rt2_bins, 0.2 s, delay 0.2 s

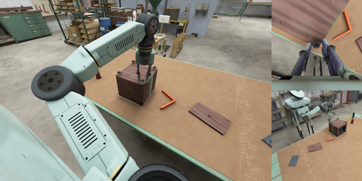R 638 244 227, 0 0 -100, 49 -87 0, 33. Base. Head 31 43. Camera 227 43 555, 63 38 -68, 52 -86 0

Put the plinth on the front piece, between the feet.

0 138 98 121 128 128 111 195 128 128 128 128 128
